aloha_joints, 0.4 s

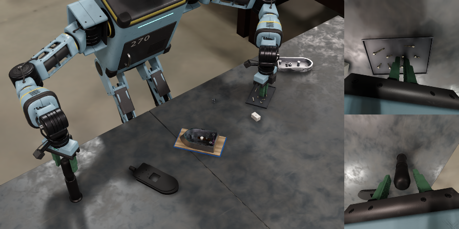R joints 100 75 -64 77 83 -99 61, 480 -592 942, 0 0 -100, -87 -50 0, 56. L joints 93 59 -83 103 74 -78 59, 482 332 775, 1 -1 -100, -25 97 -1, 10. Torso joints 399. Base. Camera 1573 -868 2164, -61 40 -69, 58 81 -4
[1.619, 1.030, -1.456, 1.792, 1.297, -1.368, 1.027, 0.09, 1.743, 1.308, -1.109, 1.347, 1.455, -1.719, 1.066, 0.51, 0.399, 0.000, 0.000, 0.000]

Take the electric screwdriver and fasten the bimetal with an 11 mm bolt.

[1.614, 1.029, -1.459, 1.790, 1.291, -1.363, 1.028, 0.17, 1.687, 1.311, -1.120, 1.347, 1.457, -1.652, 1.064, 0.51, 0.399, 0.000, 0.000, 0.000]
